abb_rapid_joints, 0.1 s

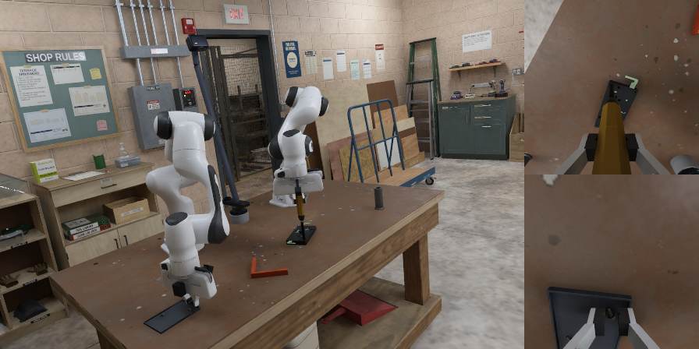R joints -5 33 -23 128 31 24 -156, 511 -632 28, 0 0 -100, 98 22 0, 13. L joints -4 34 54 109 -33 55 17, 504 -71 195, 0 1 -100, -74 -67 0, 28. Camera 1510 -1163 643, -73 66 -21, 69 72 -13
T_ROB_R: MoveAbsJ [-4.7,32.9,-22.8,128.4,31.0,23.9,-155.5], vmax, fine, tool0;
T_ROB_R: g_MoveTo 13.5;
T_ROB_L: MoveAbsJ [-4.0,33.7,53.7,108.9,-33.3,54.8,17.4], vmax, fine, tool0;
T_ROB_L: g_MoveTo 27.9;

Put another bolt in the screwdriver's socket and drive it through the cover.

T_ROB_L: MoveAbsJ [-3.9,34.0,53.3,109.3,-33.8,54.2,17.7], vmax, fine, tool0;
T_ROB_L: g_MoveTo 0.1;
